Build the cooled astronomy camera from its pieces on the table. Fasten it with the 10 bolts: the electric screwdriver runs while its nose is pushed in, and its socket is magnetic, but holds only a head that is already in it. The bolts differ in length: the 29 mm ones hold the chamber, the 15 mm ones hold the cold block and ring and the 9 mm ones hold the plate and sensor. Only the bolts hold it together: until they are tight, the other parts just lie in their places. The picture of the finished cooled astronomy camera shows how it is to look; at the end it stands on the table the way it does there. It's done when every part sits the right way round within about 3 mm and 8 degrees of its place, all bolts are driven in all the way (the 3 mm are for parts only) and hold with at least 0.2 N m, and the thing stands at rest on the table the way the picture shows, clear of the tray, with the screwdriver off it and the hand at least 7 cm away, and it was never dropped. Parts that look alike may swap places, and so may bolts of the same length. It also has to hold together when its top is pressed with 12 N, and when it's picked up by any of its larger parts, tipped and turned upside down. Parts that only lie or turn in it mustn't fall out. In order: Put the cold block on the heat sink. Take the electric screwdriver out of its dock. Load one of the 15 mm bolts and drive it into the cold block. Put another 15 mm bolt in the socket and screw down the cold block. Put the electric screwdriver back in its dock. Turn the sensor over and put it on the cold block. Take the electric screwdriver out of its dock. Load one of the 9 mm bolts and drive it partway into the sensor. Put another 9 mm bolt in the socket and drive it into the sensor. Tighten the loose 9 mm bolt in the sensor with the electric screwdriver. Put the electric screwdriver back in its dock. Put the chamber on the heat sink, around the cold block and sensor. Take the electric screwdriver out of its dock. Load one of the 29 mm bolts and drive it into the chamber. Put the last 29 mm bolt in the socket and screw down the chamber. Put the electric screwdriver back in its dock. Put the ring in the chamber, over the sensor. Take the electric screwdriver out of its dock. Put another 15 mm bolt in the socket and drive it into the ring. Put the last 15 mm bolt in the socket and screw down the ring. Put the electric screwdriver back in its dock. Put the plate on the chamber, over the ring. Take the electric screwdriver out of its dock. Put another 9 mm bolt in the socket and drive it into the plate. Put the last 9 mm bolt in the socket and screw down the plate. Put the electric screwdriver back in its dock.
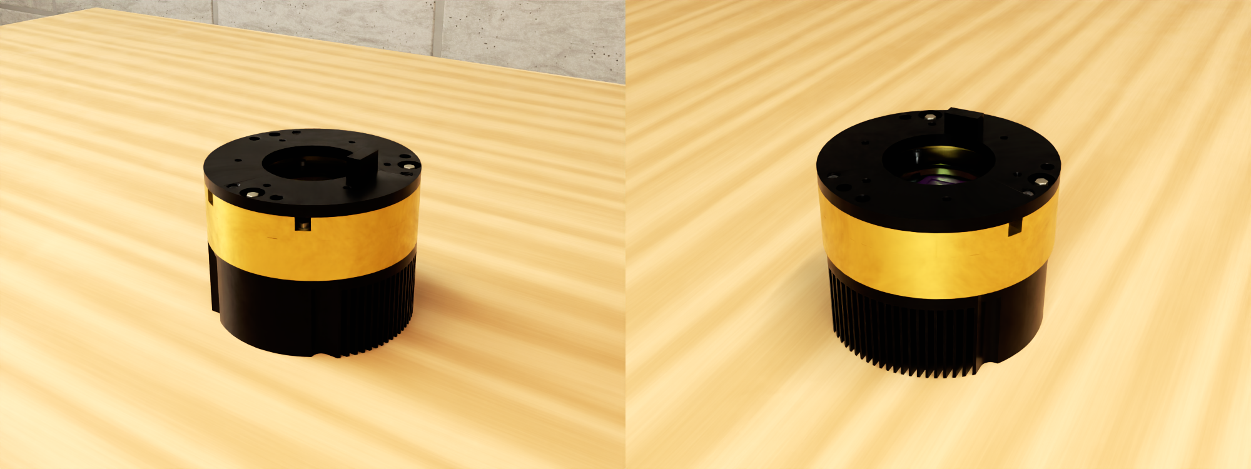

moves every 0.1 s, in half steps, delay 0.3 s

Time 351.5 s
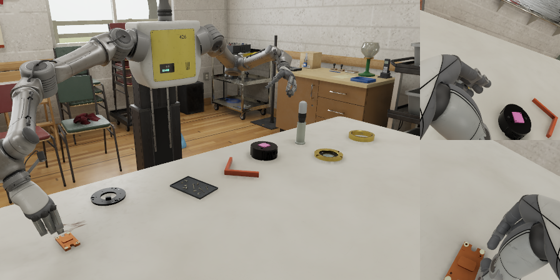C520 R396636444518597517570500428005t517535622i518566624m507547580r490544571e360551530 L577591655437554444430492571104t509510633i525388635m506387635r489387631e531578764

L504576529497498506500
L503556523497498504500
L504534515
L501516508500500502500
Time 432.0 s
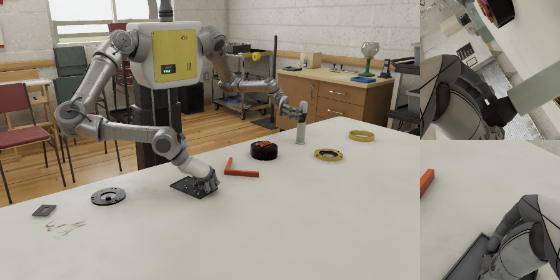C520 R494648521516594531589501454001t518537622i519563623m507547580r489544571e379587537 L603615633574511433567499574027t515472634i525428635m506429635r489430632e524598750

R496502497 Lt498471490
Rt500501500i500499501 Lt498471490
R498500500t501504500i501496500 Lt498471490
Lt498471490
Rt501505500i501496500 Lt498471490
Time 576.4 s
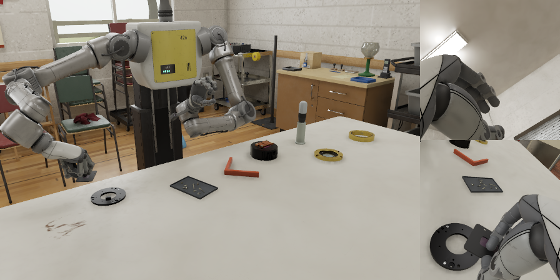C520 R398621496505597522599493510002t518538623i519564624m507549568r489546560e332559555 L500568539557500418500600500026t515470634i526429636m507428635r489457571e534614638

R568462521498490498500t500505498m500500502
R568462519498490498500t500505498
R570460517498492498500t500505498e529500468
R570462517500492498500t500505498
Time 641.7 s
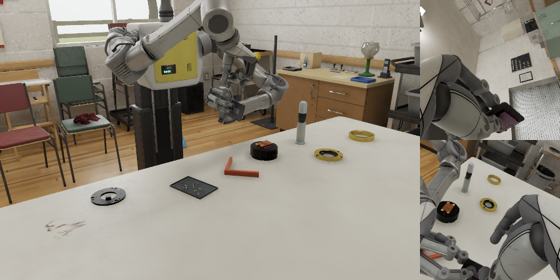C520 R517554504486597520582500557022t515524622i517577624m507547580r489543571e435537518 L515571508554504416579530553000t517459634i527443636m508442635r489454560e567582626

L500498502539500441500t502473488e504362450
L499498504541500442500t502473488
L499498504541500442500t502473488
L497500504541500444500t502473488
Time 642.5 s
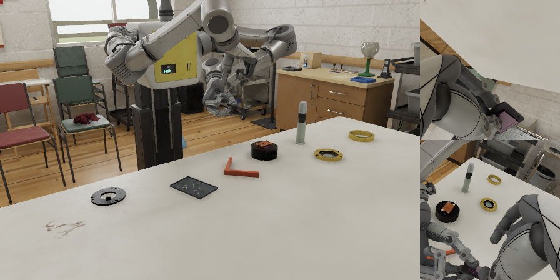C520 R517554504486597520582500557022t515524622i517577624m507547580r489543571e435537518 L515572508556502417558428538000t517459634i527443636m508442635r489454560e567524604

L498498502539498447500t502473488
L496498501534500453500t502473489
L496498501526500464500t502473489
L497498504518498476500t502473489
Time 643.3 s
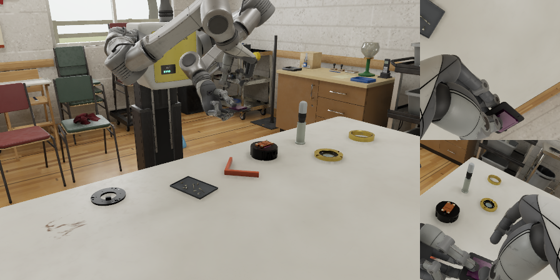C520 R517554504486597520582500557022t515524622i517577624m507547580r489543571e435537518 L515572507557500418500400500000t517459634i527443636m508442635r489454560e542499592

Lt502474488
Lt503474489
Lt503474489
Lt503474489
Lt503474489
Lt503474489
Lt503474489
Lt503474489
Lt503474489
Lt503474489m497514492
Lt503474489
Lt503474489m499513493
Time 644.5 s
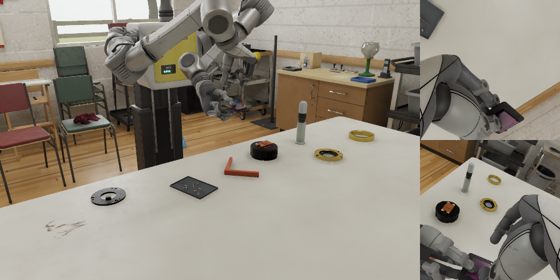C520 R517554504486597520582500557022t515524622i517577624m507547580r489543571e435537518 L515572507557500418500400500000t517459634i527443636m508442635r489454560e541500592

Lt503473488i495514494m504508495
Lt503473488m505508496
Lt502474489m502511495
Lt502475489i496515494m500514493
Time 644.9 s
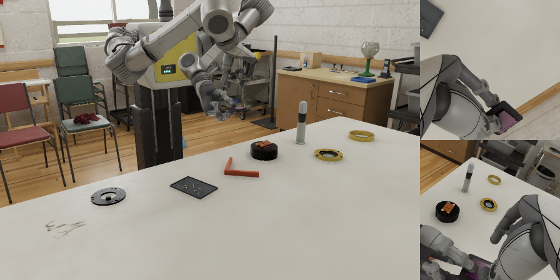C520 R517554504486597520582500557022t515524622i517577624m507547580r489543571e435537518 L515572507557500418500400500000t517459634i527443636m503443635r489454560e541500592

Lt502475489
Lt502475489
Lt502474489m502512493
Lt501474489
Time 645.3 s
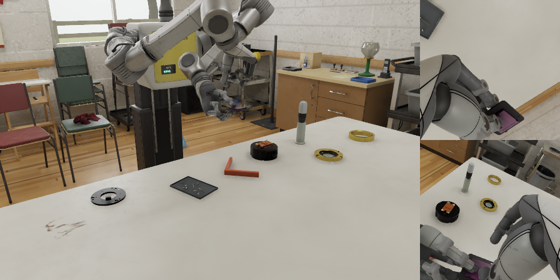C520 R517554504486597520582500557022t515524622i517577624m507547580r489543571e435537518 L515572507557500418500400500000t517459634i527443636m504442635r489454560e541500592

Lt501474489
R501504504 Lt501475489m498514492
R501514506498500498500 Lt501475489
R501530506497498495500 Lt501475489
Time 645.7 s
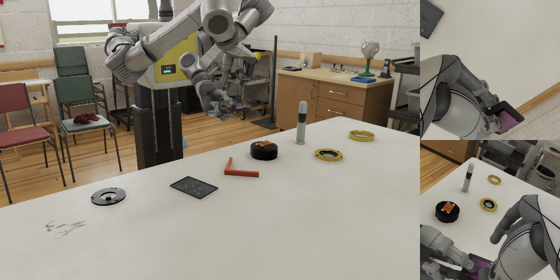C520 R517554504486597520582500557022t515524622i517577624m507547580r489543571e435537518 L515572507557500418500400500000t517459634i527443636m508442635r489454560e541500592

R501544504497496493500 Lt501474489m502511494
R503550505497496493500 Lt501474489
R505550505497498495500 Lt501474489
R505540505499498496500 Lt500474489m501512494
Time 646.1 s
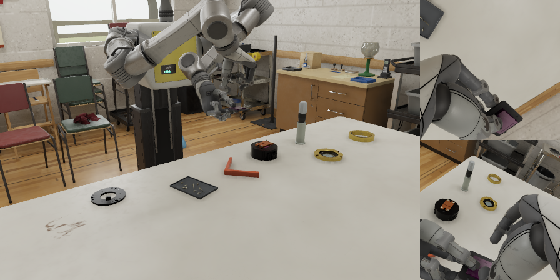C520 R517559504488598518582499557022t515524622i517577624m507547580r489543571e434540518 L515572507557500418500400500000t517459634i527443636m502443635r489454560e541500592

R503528505 Lt500474489
R502516502 Lt500474489i495515493
R500510502 Lt500474489
R499504504 Lt500474489
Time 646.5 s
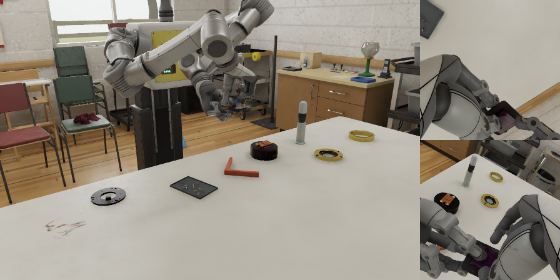C520 R518569504491598517581497559022t515524622i517577624m507547580r489543571e432547519 L515572507557500418500400500000t517459634i527443636m505442635r489454560e541500592

Lt500474489
Lt500474489
Lt499474489m501513493
L502496502500500500500t499474489
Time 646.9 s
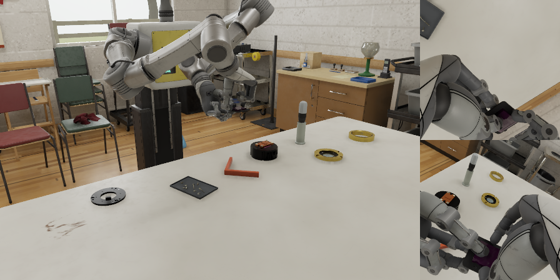C520 R518571504491598517581497559022t515524622i517577624m507547580r489543571e432549519 L515572507557500418500400500000t517459634i526443636m505442635r489454560e541500592

Lt499474489
Lt499474489
Lt499474489
R501500504 Lt499474489
Lt499474489
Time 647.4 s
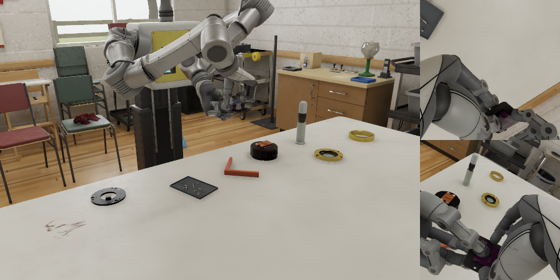C520 R518571504491598517581497559022t515524622i517577624m507547580r489543571e432549519 L515572507557500418500400500000t517459634i526444636m508443635r489454560e541499592

Lt499474489
Lt499474489
Rt500502500i500498500 Lt499474489
Rt501505500i501495500 Lt499474489
R499500504 Lt499474489
Rt501505500i501495500 Lt499474489
Rt500501500i500499499 Lt499474489
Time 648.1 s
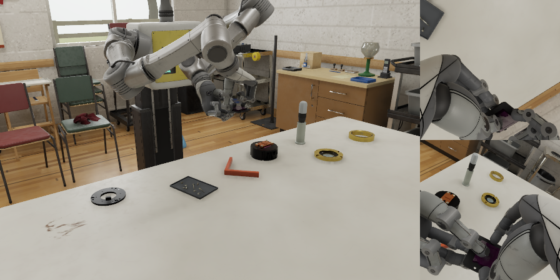C520 R518571504491598517581497559022t515524622i517577624m507547580r489543571e432549519 L515572507557500418500400500000t517459634i526444636m508443635r489454560e541499592

Rt500503499i500495498m500500499r500500499 Lt499474489i497514494
Rt500503499m500500497r500500497 Lt499474489
Rt500504499i501494498 Lt499474489m497514492
Rt500504500i501495499m500500497r500500497 Lt499474489i495512495
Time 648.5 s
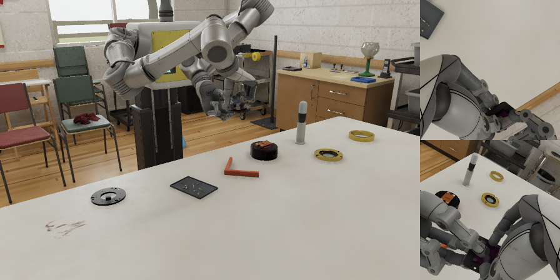C520 R518571504492598517581497559015t516529622i518573624m507547580r489543571e432549519 L515572507557500418500400500000t517459634i526444636m508443635r489454560e541500592

Rm500500498r500501498 Lt499474489
Rt500504499m500500498 Lt499474489m499513493
Rt500504499 Lt499474489i496514494
Rt500504499 Lt499475489
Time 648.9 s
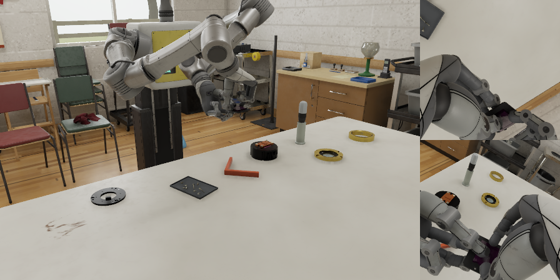C520 R518571504492598517581497559014t516529622i518572623m507547577r489543568e432549519 L515572507557500418500400500000t517459634i527443636m506443635r489454560e541500592

Rt500505499i501494498m500500499r500500499 Lt499475489i496515494
Rt500506499i501493498 Lt499475489
Rt500507499i501492498m500500498r500500498 Lt498475489
Rt500508498i501492497m500500498 Lt498475489i497515493
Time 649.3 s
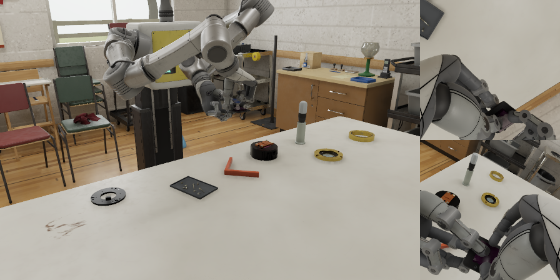C520 R518571504491598517581497559014t516529622i518572623m507547575r489544567e432549519 L515572507557500418500400500000t517459634i526443636m505443635r489454560e541500592

Rt500509498i501491497m500500498r500501498 Lt498475489
Rt500510498i501490496m500500498 Lt498475489
Rt501510497r500501498 Lt498475489i496514494
Rt501511497i502489496m500500498 Lt497475489
Rt501512496i502488495r500500498e526530514 Lt497475489
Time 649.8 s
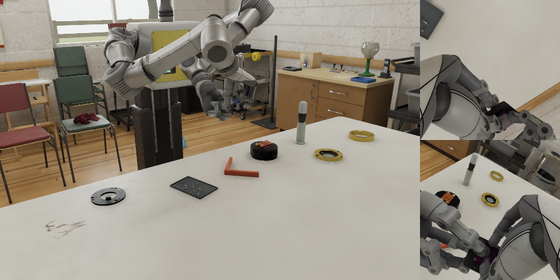C520 R518571504491598517581497559014t516529622i518572624m507548573r489545565e432549519 L515572507557500418500400500000t517459634i527443636m505443635r489454560e541500592

Rt501513497i502487495m500501498 Lt497475489
Rt501514496m500501498r500501498 Lt497474489
Rt501514496 Lt497475489
Rt501514496 Lt497475489
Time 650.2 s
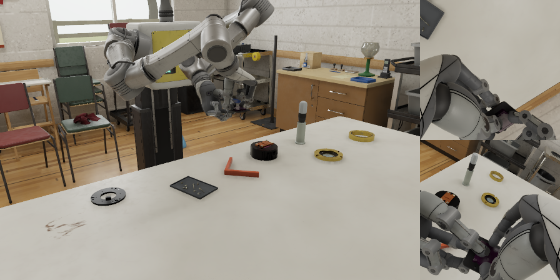C520 R518571504492598517581496559014t516529622i518572624m507548570r489546562e434553521 L515572507557500418500400500000t517459634i527443636m505443635r489454560e541500592

Rt501514496m500500499 Lt497475489
Rt501514496 Lt497475489
Rt501514496 Lt497475489
Rt501514496 Lt496475489i495515494
Rt501514496 Lt496475490
Rt501514496 Lt496475490
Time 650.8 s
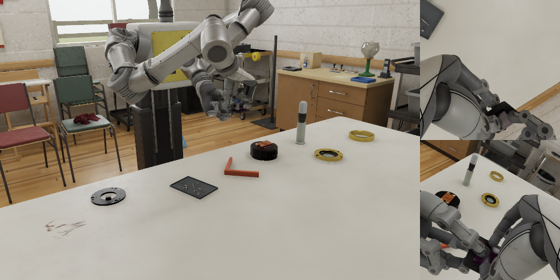C520 R518571504492598517580497559014t516529622i518572624m507549568r489547561e435553521 L515572507557500418500400500000t517459634i527443636m505443635r489454560e541500592

Rt501514496 Lt496475489
Rt501514496 Lt496474489
Rt501514496 Lt496474489
Rt501514496 Lt496474489
Rt501514496 Lt496475489i494515493
Rt500514496 Lt496475489
Rt500514496 Lt496475489
Rt500514496 Lt495475490i497517493
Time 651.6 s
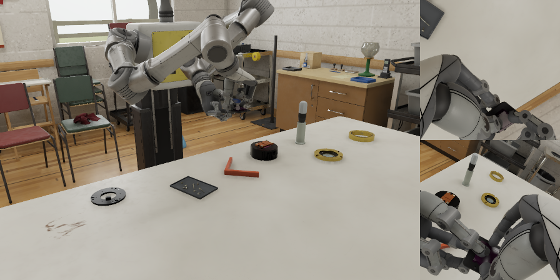C520 R518571504492598517580497559014t516529622i518572624m507549568r489547561e435553521 L515572507557500418500400500000t517460634i527444636m505443635r489454560e541500592

Rt500513496 Lt495475490
Rt500513496 Lt495475490
Rt500514496 Lt495474489i494515493
Rt500514496 Lt495474488
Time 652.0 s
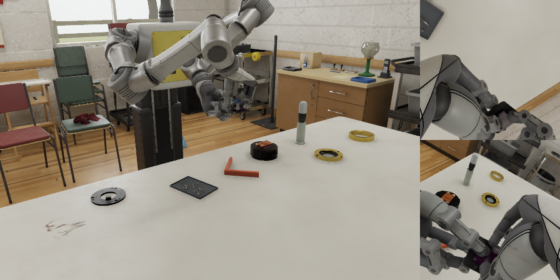C520 R518571504491598517580497559014t516529622i518572624m507549568r489547561e435553521 L515572507557500418500400500000t517460634i527444636m505443635r489454560e541500592

Rt500514496 Lt495474489
Rt500514496 Lt494474489i497516492
Rt500513496 Lt494475489i497517492
Rt500513496 Lt494475489
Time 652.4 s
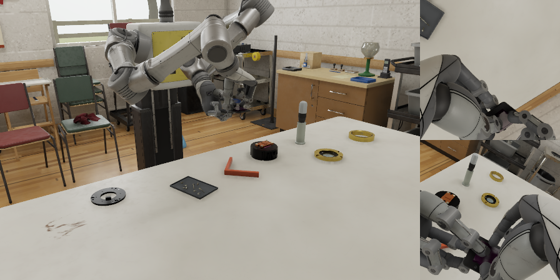C520 R518571504491598517581497559014t516529622i518572624m507549568r489547561e435553521 L515572507557500418500400500000t517460634i524443636m505443635r489454560e541500592

Rt500513496 Lt494475489i496516493
Rt500513496 Lt493475489i499518492
Rt500513497 Lt493475489
Rt500514496 Lt493474489i494515493
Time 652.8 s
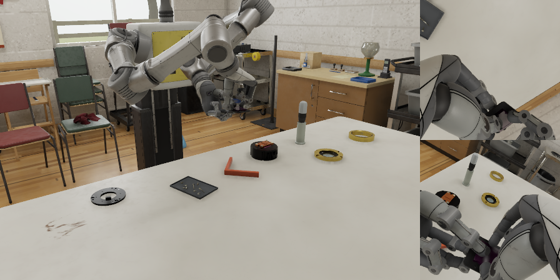C520 R518571504491598517580497559014t516529621i518572624m507549568r489547561e435553521 L515572507557500418500400500000t517460634i523443636m505443635r489454560e541500592

Rt500514496 Lt493473489i492514494
Rt500514496 Lt493473489
Rt500514496 L499496504t493473489
Rt500514496 Lt493474489i496517493
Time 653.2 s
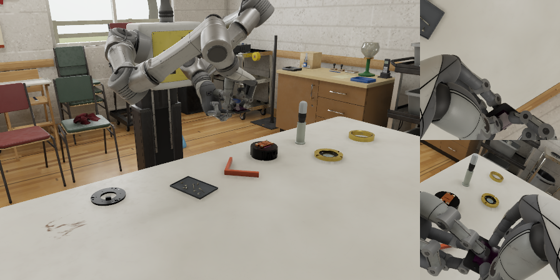C520 R518571504492598517580496559015t516529622i518571624m507549568r489547561e435553521 L515572507557500418501400500001t517461634i528444636m505444635r489454560e541500592

Rt500514496 Lt493474489i496517492
Rt500514496 Lt493474489
Rt500514496 Lt493474489
Rt500514496 Lt492474489i498517492
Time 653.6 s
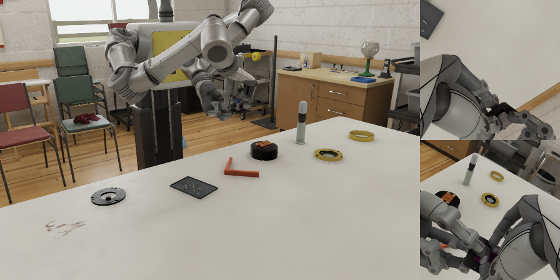C520 R518571504491598517580497559015t516529622i518572624m507549568r489547561e435553521 L515572507557500418500400500000t517460634i528443636m505444635r489454560e541500592

Rt500513496 Lt492474489i499518492
Rt500513496 Lt492474489
Rt500514496 Lt492474489
Rt500514496 Lt492474489i497517493
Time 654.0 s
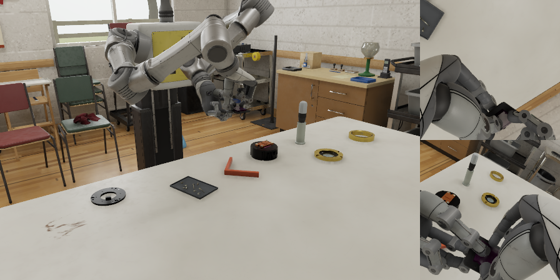C520 R518571504491598517580497559014t516529622i518572624m507549568r489547561e435553521 L515572507557500418500400500000t517460634i523443636m505444635r489454560e541500592

Rt500514496 Lt492474489
Rt500514496 Lt492474489i495516493
Rt500514496 Lt492473488i491514493
Rt500514495 Lt492473488
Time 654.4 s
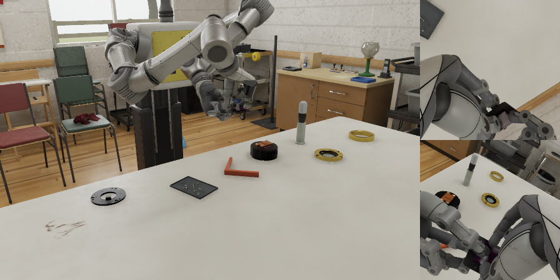C520 R518571504492598517580496559015t516529622i518571623m507549568r489547561e435553521 L515572507557500418501400500000t517460634i530444636m505444635r489454560e541500592

Rt500514496 Lt492473489i494516493
Rt500514496 Lt492474489i497517492
Rt500514496 Lt492474489
Rt500514496 Lt496481493i495513495m501510495
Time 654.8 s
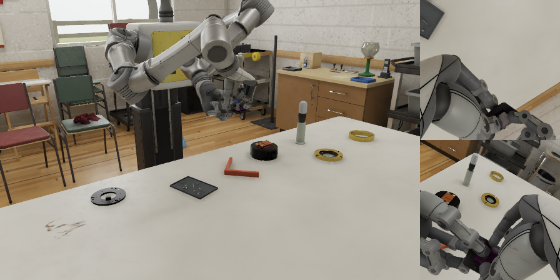C520 R518571504491598517580497559015t516529622i518572624m507549568r489547561e435553521 L515572507557500418500400500001t517460634i524443636m505444635r489454560e541500592

Rt500514496 Lt498493498i496504499m501503499
Rt500514496 Lt500499500i498499500m499500500
Rt500514496 Lt500500499i499499500m499499500
Rt500514496 Lt500500499i500499499
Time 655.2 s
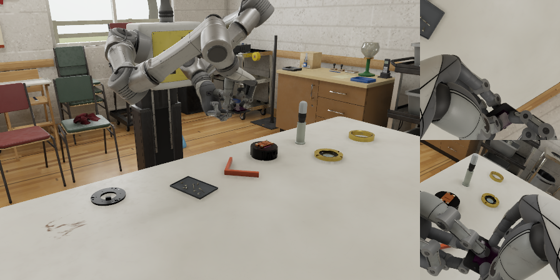C520 R518571504492598517580496559015t516529622i518571624m507549568r489547561e435553521 L515572507557500418501400500001t517461634i528444636m506443635r489454560e541500592

Rt500514496 Lt500501499i500499499m500500499
Rt500514496 Lt499503500i500498499m500498499
Rt500514496 Lt499506500i500492500m500493499r500501503
Rt500514496 Lt499509500i498488499m501487499r500502506
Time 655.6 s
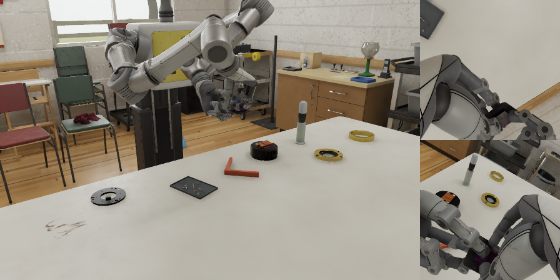C520 R518571504491598517580497559014t516529622i518572624m507549568r489547561e435553521 L515572507557500418500400500005t517462634i527441636m505441636r489454560e541500592

Rt500514496 Lt499509501i498487500m502486500r500502508
Rt500513495 Lt499505501i499493500m502492501r500502507
Rt500513495 Lt500501500m501498501r500501505
Rt500513495 Lt500499500i500501500
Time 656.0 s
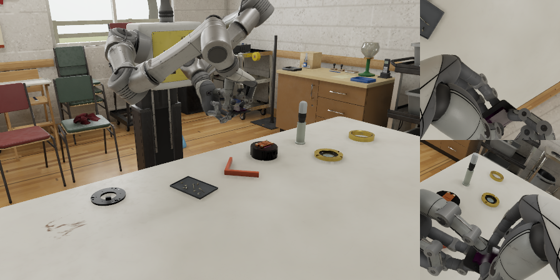C520 R518571504491598517581497559014t516529622i518572624m507549568r489547561e435553521 L515572507557500418500400500021t515469634i527431635m505431634r489455564e541500592

Rt500513496i503486494
Rt500513496 Lr500500501
Rt500513496
Rt500513496
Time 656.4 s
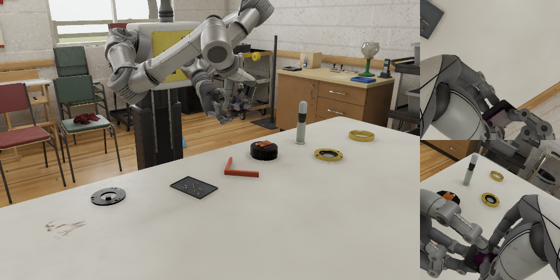C520 R518571504491598517581497559014t516530622i518572624m507549568r489547561e434553521 L515572507557500418500400500028t515471634i526427635m506427635r489457570e541500592

Rt500513496 L497498508
Rt500513496 L494498513
Rt500513496 L486496524
Rt500513496 L478496535
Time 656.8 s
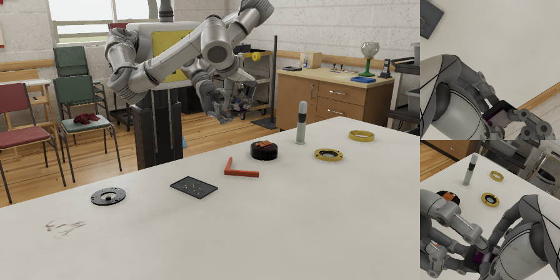C520 R518571504491598517581497559014t516530622i519572624m507549568r489547561e434553521 L515572508557500418500400500028t515471634i526427635m506427635r489457571e541500592

R499498504t500513496 L477500547500496502500e490492498
Rt500513496 L484504554501488504500
Rt500513496 L501510557502476510500
Rt500513496 L522518554505464517500
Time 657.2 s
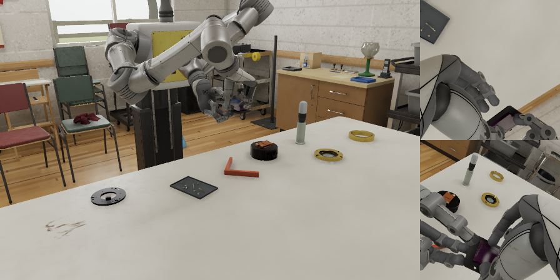C520 R518571504491598517581497559014t516530622i519572624m507549568r489547561e434553521 L511572514558500418501400500028t515471634i526427635m506427635r489457571e540498592

Rt500513496 L547524552509452524500
Rt500513496 L565526549510442528500
Rt500513496 L573528550512438530500
Rt500513496 L575528550512438530500
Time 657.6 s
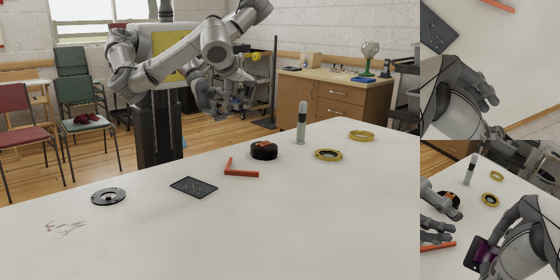C520 R518571504492598517581497559014t516530622i519572624m507549568r489547561e435553521 L515576526575511434512401498028t515471634i526427635m506427635r489457571e543499593

Rt500513496 L576530548513438532500
Rt500513496 L578530544515438535500
R501498504t500513496 L580528545515438535500e561526536
R503500509t500513496 L580524545515440537500
